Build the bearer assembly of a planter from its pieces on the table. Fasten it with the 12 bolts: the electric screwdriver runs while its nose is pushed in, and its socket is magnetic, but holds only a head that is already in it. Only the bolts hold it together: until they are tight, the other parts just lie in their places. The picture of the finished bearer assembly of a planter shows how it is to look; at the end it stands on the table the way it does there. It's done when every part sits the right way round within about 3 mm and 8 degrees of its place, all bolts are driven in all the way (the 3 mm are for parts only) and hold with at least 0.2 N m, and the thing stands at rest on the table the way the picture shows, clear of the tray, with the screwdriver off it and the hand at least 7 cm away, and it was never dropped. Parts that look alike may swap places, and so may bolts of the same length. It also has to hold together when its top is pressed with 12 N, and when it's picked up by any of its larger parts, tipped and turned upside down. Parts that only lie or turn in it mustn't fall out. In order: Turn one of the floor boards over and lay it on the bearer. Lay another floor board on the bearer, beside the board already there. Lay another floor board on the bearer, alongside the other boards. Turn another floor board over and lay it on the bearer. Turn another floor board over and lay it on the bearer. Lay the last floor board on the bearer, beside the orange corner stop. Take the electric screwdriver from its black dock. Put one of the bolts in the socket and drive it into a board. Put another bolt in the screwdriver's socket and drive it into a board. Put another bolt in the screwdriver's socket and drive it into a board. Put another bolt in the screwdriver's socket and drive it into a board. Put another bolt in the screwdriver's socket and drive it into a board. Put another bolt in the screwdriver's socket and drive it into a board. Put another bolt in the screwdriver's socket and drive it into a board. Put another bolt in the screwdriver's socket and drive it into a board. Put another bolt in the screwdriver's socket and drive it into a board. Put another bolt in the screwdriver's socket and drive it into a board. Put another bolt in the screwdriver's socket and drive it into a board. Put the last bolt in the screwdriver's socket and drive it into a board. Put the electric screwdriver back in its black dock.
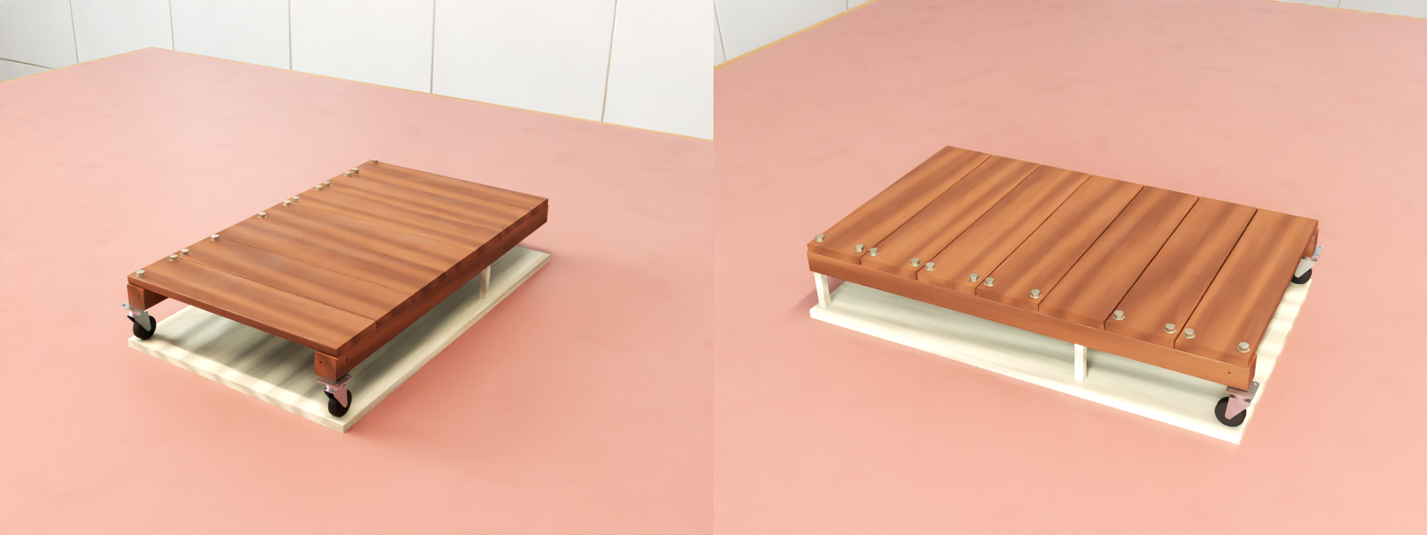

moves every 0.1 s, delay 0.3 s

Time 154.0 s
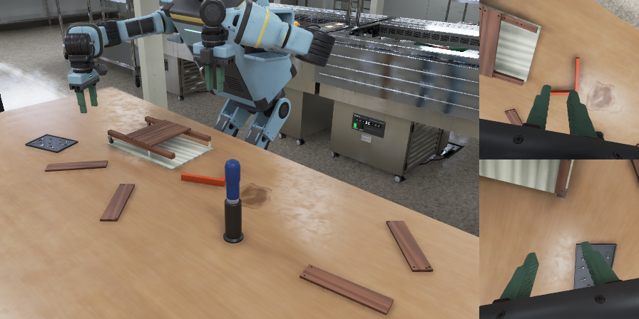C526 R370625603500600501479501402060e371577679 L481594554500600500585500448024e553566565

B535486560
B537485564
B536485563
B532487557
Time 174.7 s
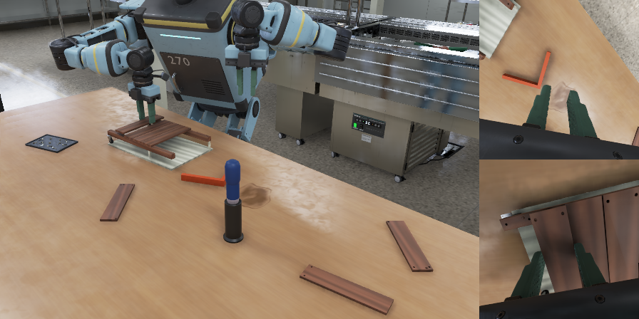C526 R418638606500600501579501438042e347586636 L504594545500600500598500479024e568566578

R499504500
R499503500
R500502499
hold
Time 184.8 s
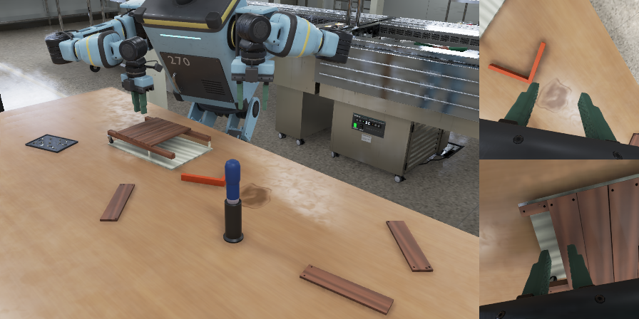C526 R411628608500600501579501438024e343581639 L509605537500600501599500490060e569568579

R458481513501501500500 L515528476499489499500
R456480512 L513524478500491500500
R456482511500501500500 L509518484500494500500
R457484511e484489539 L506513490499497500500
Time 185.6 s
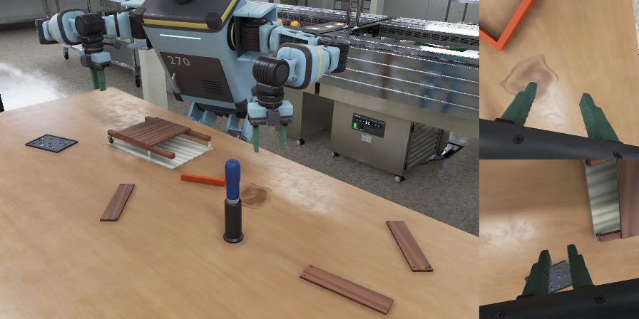C526 R375612619501600501577500437024e322572671 L519626520500600500599500517060e568574578

R459483511501501500500
R461484511
R461484510500501501500
R460485510e499494523
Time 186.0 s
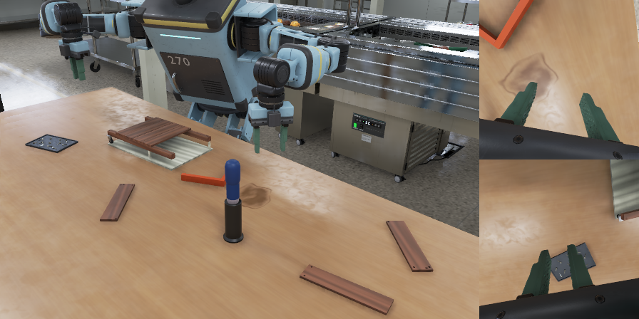C526 R357604624501600501576500436024e318569687 L519626519500600500599500517060e568574578

R461486510
R466488509500501500500
R475491507
R484494505
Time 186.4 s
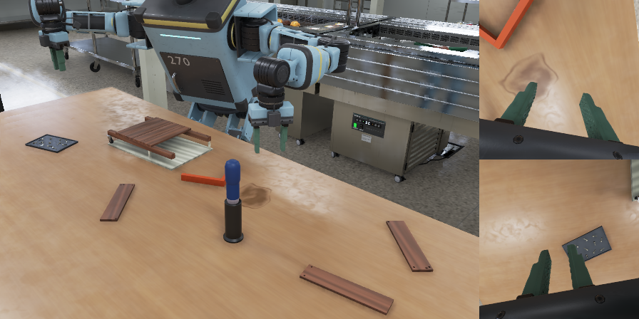C526 R339597629500600501576500435024e317567698 L519626519500600500599500517060e568574578

R492497502
hold
hold
hold
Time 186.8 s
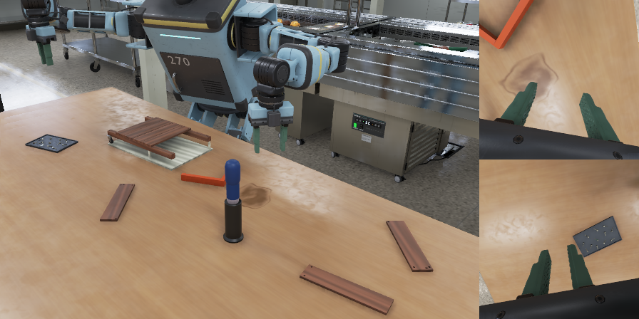C526 R329593632501600501575500434024e318567703 L519626519500600500599500517060e568574578

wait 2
B500503499
B499506499
B499510498
B499512498
B498515497
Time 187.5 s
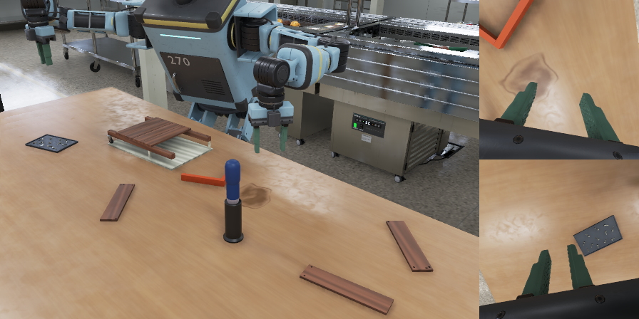C526 R329593632500600501575500434024e318567703 L519626519500600500599500517060e568574578

B498518496
B498520496
B498523496
B497525495
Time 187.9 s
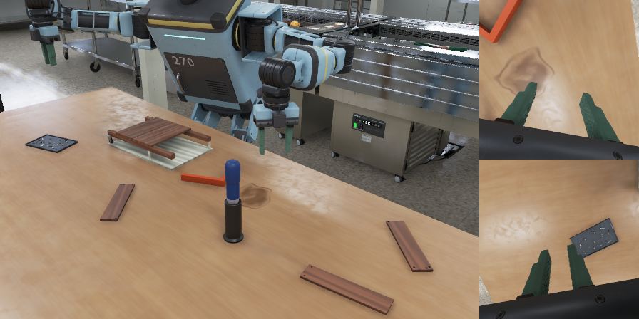C526 R334593631500600501575500434024e323567702 L523626517500600500599500516060e572574576

B497527494
B497530494
L500500500 B497532494
B497533494
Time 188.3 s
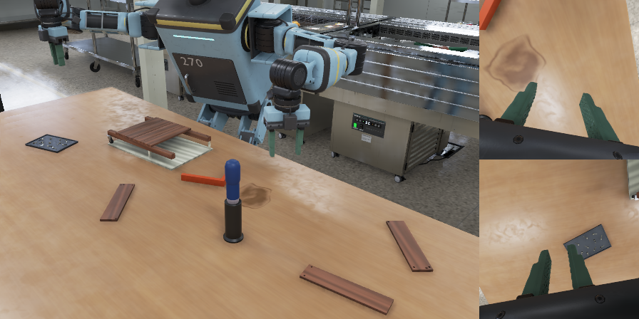C526 R342593629500600501574500433024e332567700 L530626513500600500599500515060e580574571

B496534493
B496536493
B496537492
B496538492
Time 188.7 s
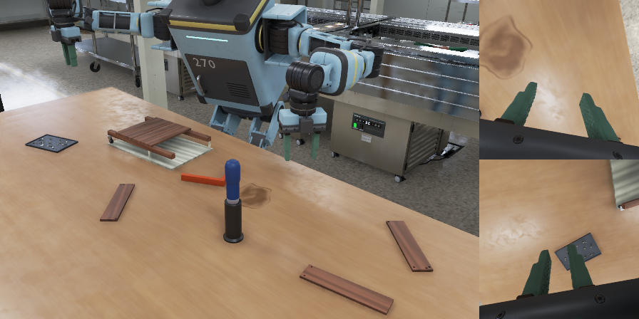C526 R355593626500600501573500431024e346567698 L540626506500600500599500513060e591574564

B496539492
B496539493
B496539493
B496540492
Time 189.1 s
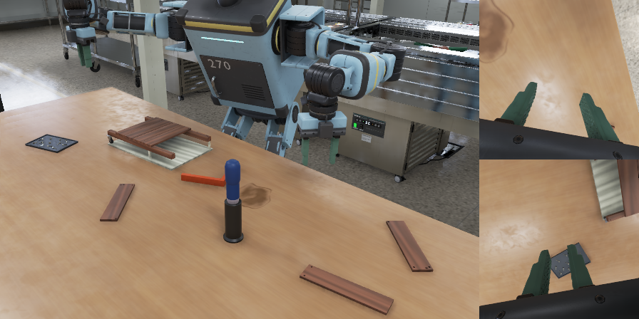C526 R368593623500600501571500430024e361567695 L550626499500600500599500510060e603574555

B496539492
B496538492
B497537493
B497537493
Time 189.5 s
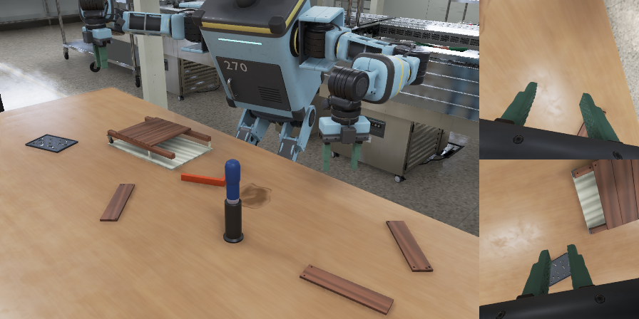C526 R383593619500600501569500428024e378567691 L562626491500600500600500508060e616574545

B496536493
B496534493
B497532493
B497530494
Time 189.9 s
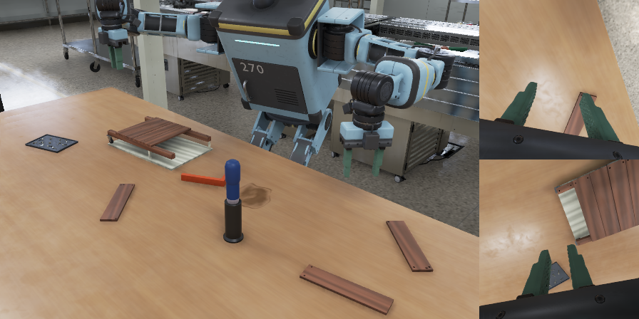C526 R397593615500600501568500426024e393567687 L573626482500600500600500506060e629574536

B497529494
B497527495
B497524495
B498521496
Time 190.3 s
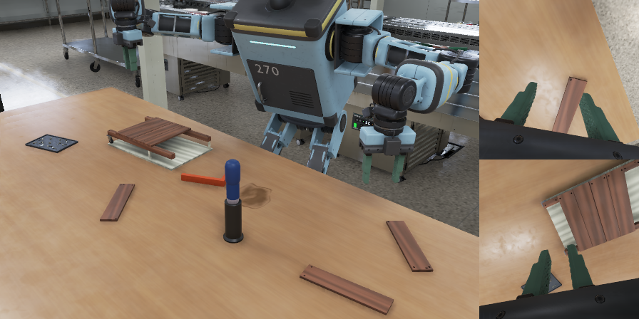C526 R409593611500600501566500425024e407567683 L583626475500600500600500504060e639574527

B498519496
B498517497
B499514497
B499511498
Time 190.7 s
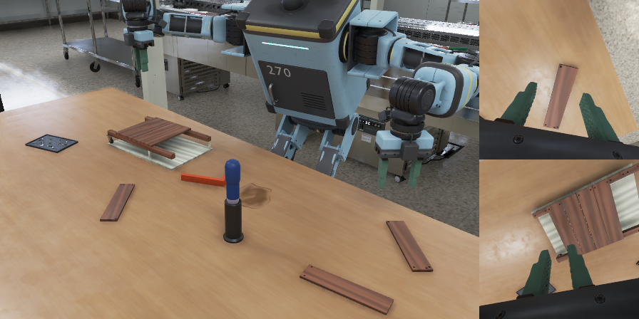C526 R419593608500600501565500424024e417567680 L590626470500600500600500502060e647574521

B499508498
B499505499
hold
hold
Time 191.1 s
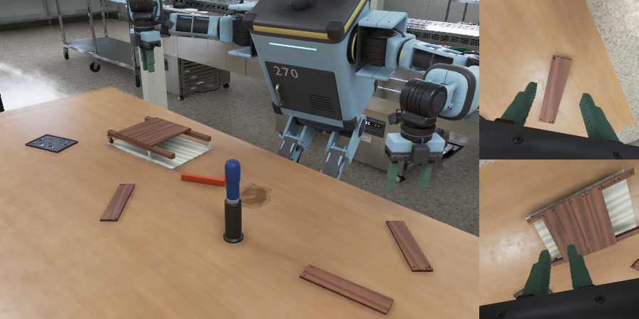C526 R424593606500600501564500423024e423567678 L594626466500600500600500501060e651574517

hold
hold
hold
hold
